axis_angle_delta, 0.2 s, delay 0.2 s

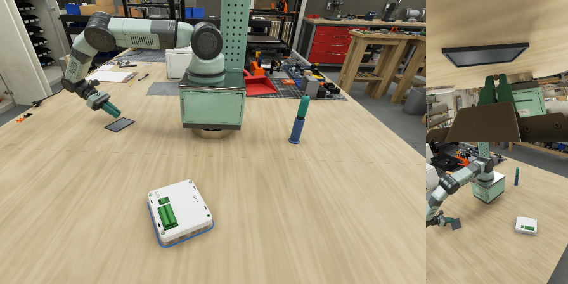R -12 -446 54, 16 79 -59, -98 19 -1, 8. Camera 887 24 534, -82 -2 -57, -4 100 2

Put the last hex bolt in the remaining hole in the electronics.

position: 5.1 3.3 3.6; rotation: -0.89 0.10 0.45 7.6; gripper: 0.6
